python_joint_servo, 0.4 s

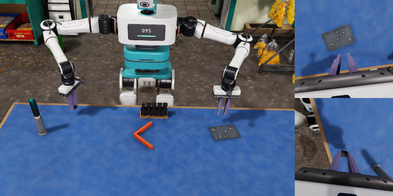R joints 95 78 -111 112 -96 74 -36, 380 -398 58, 0 -1 -100, 94 -34 0, 27. L joints 59 75 -65 103 -99 87 27, 417 420 80, 1 0 -100, 0 -100 0, 25. Torso joints 338. Base. Camera 1529 54 1082, -77 -2 -64, -4 100 1
right.servo_j([1.650, 1.367, -1.944, 1.950, -1.671, 1.296, -0.625])
right.gripper.move(0.027)
left.servo_j([1.037, 1.303, -1.142, 1.792, -1.721, 1.514, 0.464])
left.gripper.move(0.025)
torso.move(0.338)
base.move(0.000, 0.000, 0.000)

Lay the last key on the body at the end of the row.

right.servo_j([1.650, 1.177, -1.913, 2.087, -1.680, 1.324, -0.391])
right.gripper.move(0.000)
left.servo_j([0.997, 1.327, -1.175, 1.755, -1.732, 1.429, 0.416])
torso.move(0.339)
